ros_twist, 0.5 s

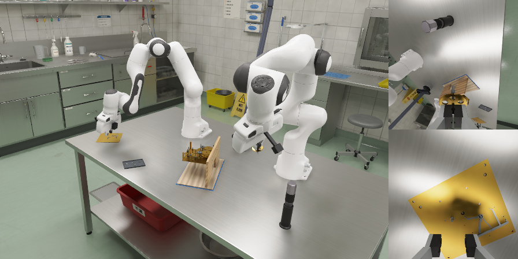R 505 -669 48, 4 -16 -99, -95 -31 1, 31. L 590 447 376, -38 -19 -90, 90 -28 -32, 2. Camera 1508 967 858, -68 -62 -39, -68 73 3

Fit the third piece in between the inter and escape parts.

right_twist: {linear: {x: 0.000, y: 0.000, z: 0.000}, angular: {x: 0.00, y: 0.00, z: 0.00}}
right_gripper: {position: 0.031}
left_twist: {linear: {x: -0.021, y: -0.197, z: 0.014}, angular: {x: -0.22, y: -0.29, z: -0.88}}
left_gripper: {position: 0.000}
